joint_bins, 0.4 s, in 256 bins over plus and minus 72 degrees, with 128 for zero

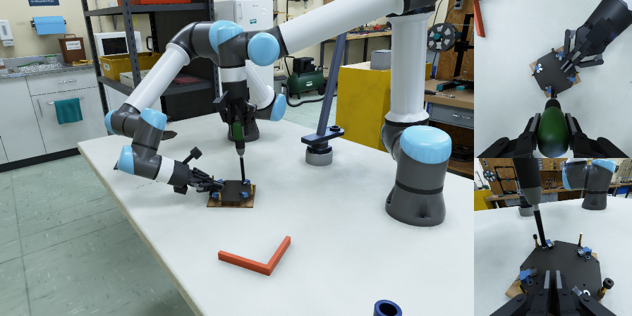R joints 19 46 79 67 57 22, 453 -2 804, -85 28 -45, 33 94 -4, 6. L joints 40 6 104 107 91 63, 358 -1 967, -2 5 -100, 38 -92 -6, 36. Camera 917 860 1295, -50 -78 -38, -83 55 -5

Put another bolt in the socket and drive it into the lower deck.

128 128 128 128 128 128 25 128 128 128 128 128 128 79
